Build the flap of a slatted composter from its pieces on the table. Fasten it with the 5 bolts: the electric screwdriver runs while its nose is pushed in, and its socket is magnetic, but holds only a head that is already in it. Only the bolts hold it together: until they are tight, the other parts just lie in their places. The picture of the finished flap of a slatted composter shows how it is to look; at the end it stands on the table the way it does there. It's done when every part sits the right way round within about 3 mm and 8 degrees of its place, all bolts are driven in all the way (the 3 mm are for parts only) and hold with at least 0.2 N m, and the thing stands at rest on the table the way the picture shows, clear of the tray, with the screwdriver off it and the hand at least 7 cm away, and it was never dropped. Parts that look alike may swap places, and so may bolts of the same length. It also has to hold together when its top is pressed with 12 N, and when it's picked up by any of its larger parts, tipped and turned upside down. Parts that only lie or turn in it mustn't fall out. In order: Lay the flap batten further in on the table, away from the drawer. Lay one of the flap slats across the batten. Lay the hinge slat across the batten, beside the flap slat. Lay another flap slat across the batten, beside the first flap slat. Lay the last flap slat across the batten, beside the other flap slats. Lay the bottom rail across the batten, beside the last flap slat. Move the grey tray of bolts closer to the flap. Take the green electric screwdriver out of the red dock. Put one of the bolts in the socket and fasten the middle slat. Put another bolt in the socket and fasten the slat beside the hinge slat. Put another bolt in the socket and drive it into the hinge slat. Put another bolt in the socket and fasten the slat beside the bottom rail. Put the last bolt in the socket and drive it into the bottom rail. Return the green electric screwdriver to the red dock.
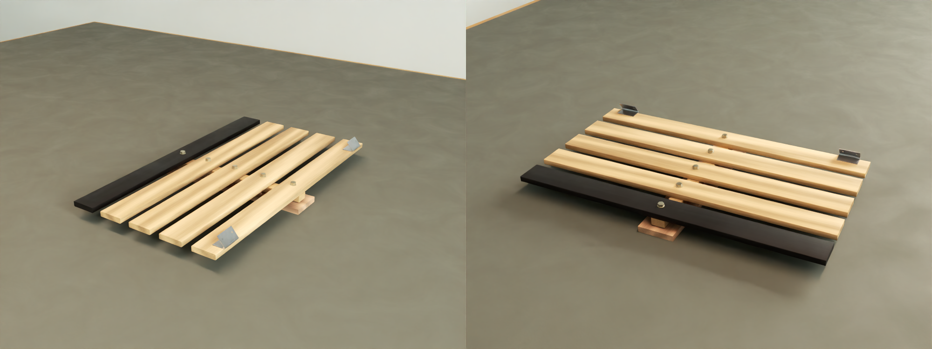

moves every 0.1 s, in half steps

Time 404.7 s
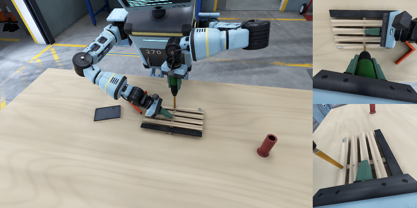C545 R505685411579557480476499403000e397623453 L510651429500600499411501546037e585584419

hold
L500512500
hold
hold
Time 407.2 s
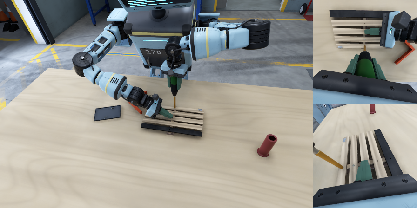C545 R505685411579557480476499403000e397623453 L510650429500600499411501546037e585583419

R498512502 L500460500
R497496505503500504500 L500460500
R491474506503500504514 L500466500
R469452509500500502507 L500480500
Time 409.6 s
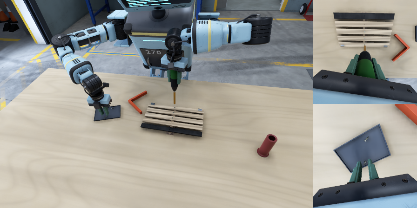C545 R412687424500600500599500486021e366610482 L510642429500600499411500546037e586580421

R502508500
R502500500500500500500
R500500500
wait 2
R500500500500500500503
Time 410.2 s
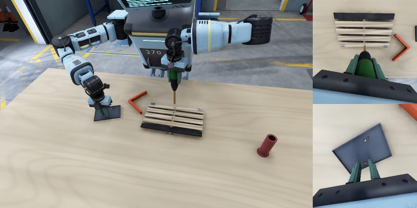C545 R412688424500600500599500486023e366610481 L510642429500600499411500546037e586580421

hold
R500500500500500500496
hold
hold
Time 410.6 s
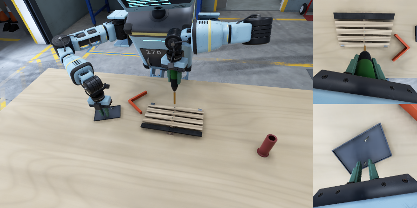C545 R412688424500600500599500486019e366610481 L510642429500600499411500546037e586580421

hold
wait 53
R500500500500500500503
R500500502500504500500
R500502502500508500493
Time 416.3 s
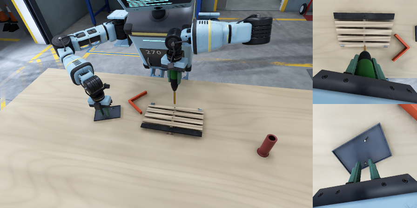C545 R413688424500600500599500484022e366610481 L510642429500600499411500546037e586580421

R500504502500512500500
R500504500500512500497
R500504500500512500500
R500504500500512500500
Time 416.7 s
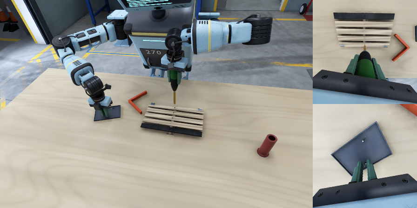C545 R413689424500600500597500475013e366611481 L510642429500600499411500546037e586580421

R500506500500510500500
R502506502500506500500e502496498
R502508502500504500500
R500508500500502500503
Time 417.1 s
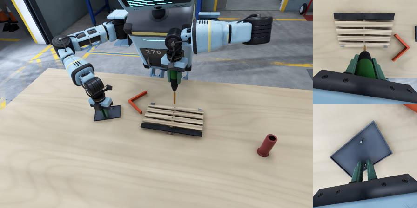C545 R413690424500600500596500471015e367611481 L510642429500600499411500546037e586580421

R498512502
R500510500500500500496
R500500500
hold
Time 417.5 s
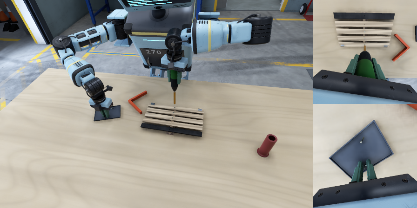C545 R413691424500600500596500471012e367612481 L510642429500600499411500546037e586580421

hold
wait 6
R500500500500500500488
hold
hold
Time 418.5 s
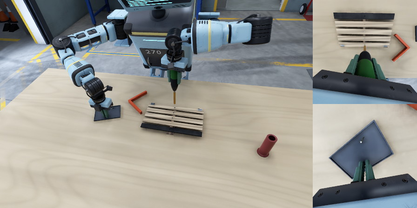C545 R413691424500600500596500470006e367611481 L510642429500600499411500546037e586580421

hold
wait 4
R501500504
R501498508
R504498513
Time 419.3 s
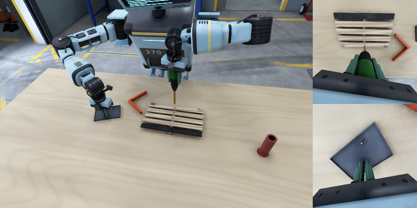C545 R413691425500600500596500470006e366611481 L510642429500600499411500546037e586580421

R505498517
R507500519
R507500519
R505500515
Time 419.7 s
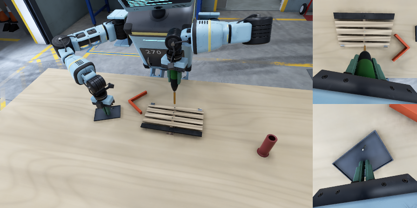C545 R414691429500600500596500471006e365612483 L510642429500600499411500546037e586580421

hold
R500500502
hold
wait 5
R500500500500500500514
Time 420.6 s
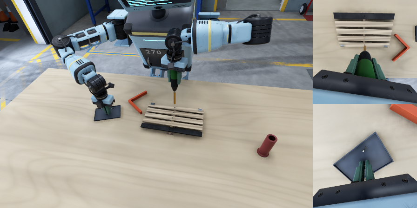C545 R415691430500600500596500471006e365612484 L510642429500600499411500546037e586580421

R500500502500500500507
hold
R500500500
hold
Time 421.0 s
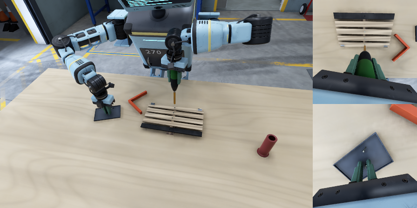C545 R415691430500600500596500470013e365612484 L510642429500600499411500546037e586580421

hold
R500496500500502500504
R498490500500504500500
R496486499500510500500
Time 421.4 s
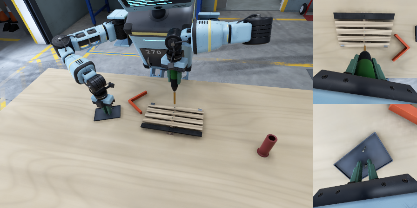C545 R414690430500600500595500469017e365611484 L510642429500600499411500546037e586580421

R495490495500520500500
R495494493500526500500
R494498491500528500500
R494500491500528500503
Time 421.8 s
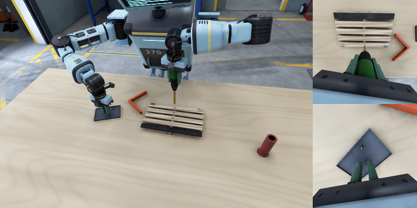C545 R413688429500600500588500453017e365611484 L510642429500600499411500546037e586580421

R494500491500528500500e503496495
R495500493500528500500
R495498493500526500500
R495500495500518500500
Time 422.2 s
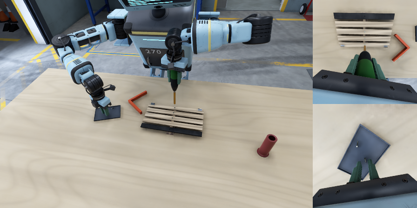C545 R412688427500600501577500436020e365611483 L510642429500600499411500546037e586580420

R497498496500508500500
hold
hold
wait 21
R500500500500502500497
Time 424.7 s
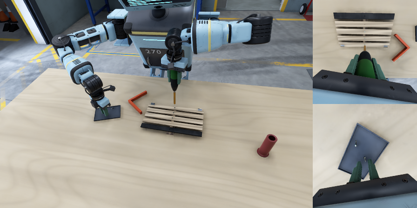C545 R412688426500600501574500433020e365611483 L510642429500600499411500546037e586580420

R500500500500502500507
R500502498500502500506
R500504498498504500500
R500504500498504500497
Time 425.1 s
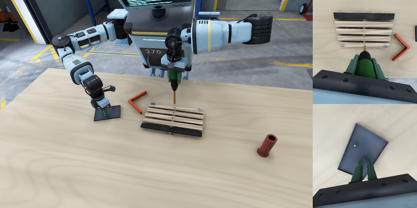C545 R412689426500600500573500432013e365611483 L510642429500600499411500546037e586580421

R500504500
R500506500502502500500
R500508500
R500508500
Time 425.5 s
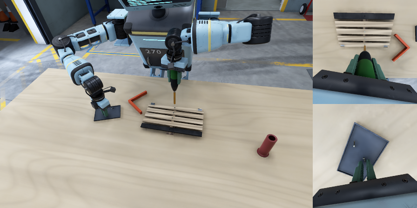C545 R412690426500600501572500431010e366612483 L510642429500600499411500546037e586580420

R500508500
R500510500
R500510500
R500508500
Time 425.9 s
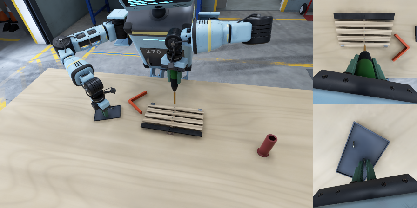C545 R412691426500600501572500430010e366613483 L510642429500600499411500546037e586580420

R500500500
hold
hold
hold
hold
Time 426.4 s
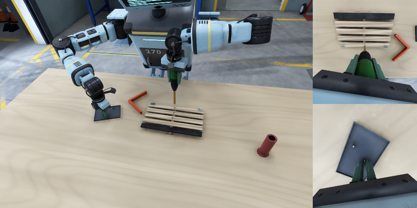C545 R412691426500600501572500431010e366613483 L510642429500600499411500546037e586580420

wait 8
R500500500500500500490
hold
hold
hold
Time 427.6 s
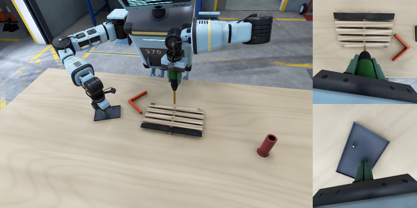C545 R412691426500600501572500431001e366613483 L510642429500600499411500546037e586580420

hold
hold
R500492500
R500470500
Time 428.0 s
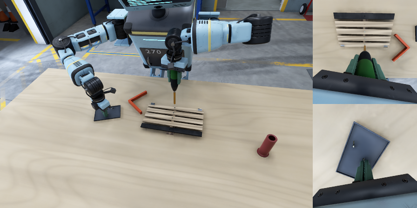C545 R412691426500600501572500431001e366612483 L510642429500600499411500546037e586580420

R506450501505506495500
R523446504517520481500
R538452506529532467500
R548468506531538458500
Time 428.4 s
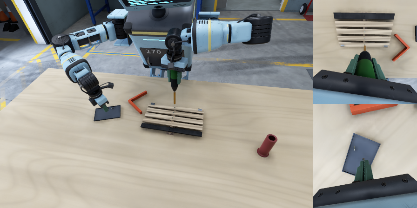C545 R416680427514598511562500422002e366610483 L510642429500600499411500546037e586580421

R551478503531540454500 L492494499
R551484501526540451500e497522507 L475484494
R549484500522540448500 L455472487
R546484498520540448500 L434464483
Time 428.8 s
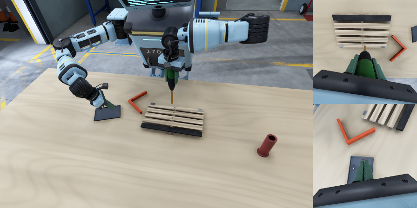C545 R427676427552583520536500407002e365615484 L505639428500600499411500546037e581578420

R546482496515540447500 L421460479
R548480494509540448500 L417456478
R547480492505540448500 L419454479500500502500e423478503
R549480492503538449500 L420454481
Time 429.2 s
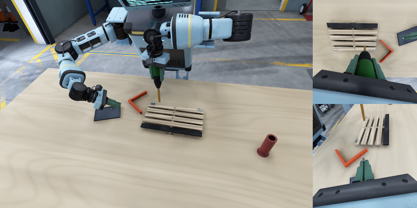C545 R438672425583555506507500400002e362623491 L488630423500600500411500546037e565574419

R551480489499536449500 L422456481
R556480484496534452500 L421460479
R558484482493530461500e511566527 L422468483
R562490483495520472500e520570513 L425482490
